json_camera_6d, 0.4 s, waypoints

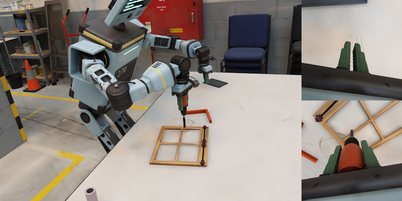R 155 25 1287, 11 90 42, -59 41 -70, 38. L 374 -127 1820, 22 87 45, 36 36 -86, 7. Base. Camera 755, -11 -90 -42
{"right": {"position": [0.155, 0.025, 1.287], "rotation": [0.802, 0.170, -0.573, -0.587, 0.405, -0.701], "gripper": 0.038}, "left": {"position": [0.374, -0.127, 1.820], "rotation": [0.908, -0.350, 0.231, 0.358, 0.359, -0.862], "gripper": 0.007}, "base": [0.000, 0.000, 0.000]}

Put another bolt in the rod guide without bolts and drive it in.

{"right": {"position": [0.154, 0.024, 1.286], "rotation": [0.802, 0.170, -0.573, -0.587, 0.405, -0.701], "gripper": 0.000}, "left": {"position": [0.408, -0.148, 1.902], "rotation": [0.715, -0.344, 0.609, 0.694, 0.239, -0.679], "gripper": 0.009}, "base": [0.000, 0.000, 0.000]}
